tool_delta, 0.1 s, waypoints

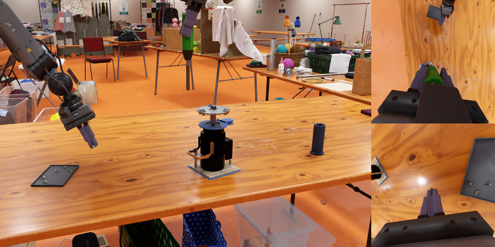R -298 388 1079, 41 91 -4, -89 40 -23, 2. L -1 46 1081, -34 94 -3, -8 1 100, 37. Base. Camera 1236, 0 29 96, 100 1 0

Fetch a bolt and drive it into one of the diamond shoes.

R502485500506502492498 L510501500500499499463 B500500500
